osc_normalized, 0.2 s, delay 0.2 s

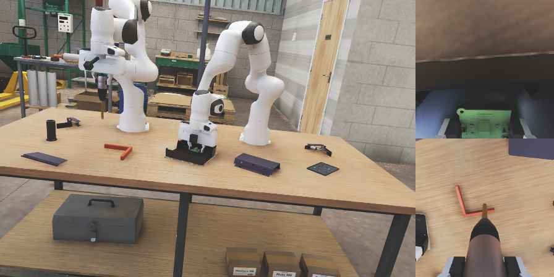R 499 -390 329, 0 0 -100, -24 -97 0, 37. L 357 24 24, 0 0 -100, 42 91 0, 44. Camera 1781 46 527, -95 2 -30, -1 99 10

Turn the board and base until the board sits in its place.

[0.000, 0.000, 0.000, 0.000, 0.000, 0.000, 0.32, 0.001, -0.017, 0.000, 0.000, -0.001, 0.081, 0.15]
